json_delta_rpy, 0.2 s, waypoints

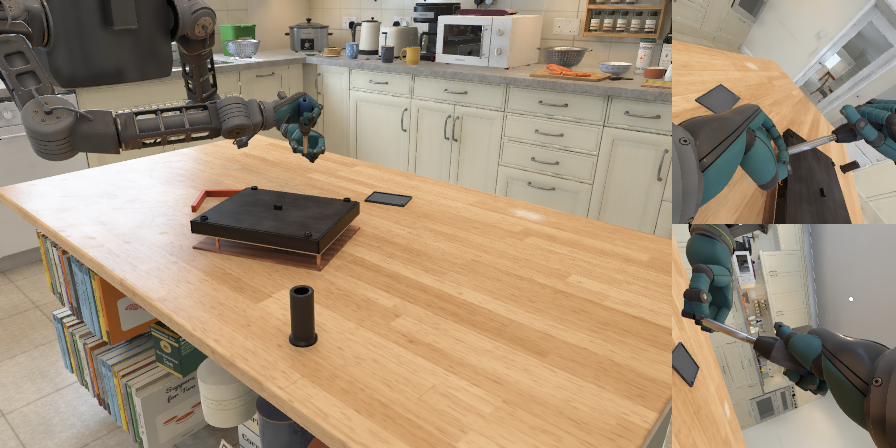R 559 229 240, 66 60 -46, -29 76 58, 0, tips 65 96 78, 21 32 75, 5 29 62, -11 31 64. L 457 259 148, 52 -80 -29, -79 -58 20, 0, tips 17 -41 106, 19 -53 108, 6 -45 64, -10 -43 57. Base. Camera 1432 -708 521, -62 69 -38, 75 67 -1

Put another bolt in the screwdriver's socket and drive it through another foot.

{"right": {"position": {"x": -0.6, "y": 0.6, "z": -1.1}, "rotation": {"roll": -0.3, "pitch": -0.6, "yaw": 0.3}, "thumb": {"thumb_x": -0.5, "thumb_y": -0.6, "thumb_z": 1.9}, "index": {"index_x": 0.1, "index_y": 0.5, "index_z": -5.1}, "middle": {"middle_x": -0.2, "middle_y": 3.5, "middle_z": -3.8}, "ring": {"ring_x": 0.2, "ring_y": 2.4, "ring_z": -4.2}}, "left": {"position": {"x": -1.9, "y": 3.6, "z": -5.0}, "rotation": {"roll": 0.4, "pitch": 0.5, "yaw": 0.0}, "thumb": {"thumb_x": 0.9, "thumb_y": -3.8, "thumb_z": -1.9}, "index": {"index_x": -0.1, "index_y": 3.0, "index_z": -2.0}, "middle": {"middle_x": 0.0, "middle_y": 0.4, "middle_z": 1.5}, "ring": {"ring_x": 0.0, "ring_y": 1.0, "ring_z": 2.0}}}
